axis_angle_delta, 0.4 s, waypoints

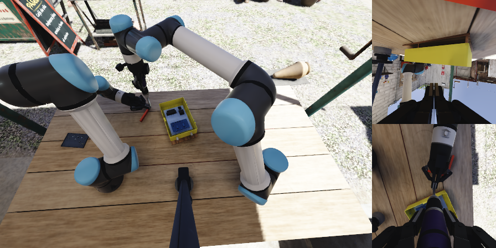R 456 186 322, 0 0 -100, 99 -16 -1, 44. L 462 211 133, -32 -92 -23, 95 -30 -9, 2. Camera -94 -4 847, 50 -3 -87, -6 -100 0

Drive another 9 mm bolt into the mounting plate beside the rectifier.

right position: -0.1 0.0 -0.1; rotation: -0.52 -0.85 0.02 0.4; gripper: 3.5
left position: 0.1 0.0 0.1; rotation: -0.35 -0.94 -0.01 5.0; gripper: 0.0
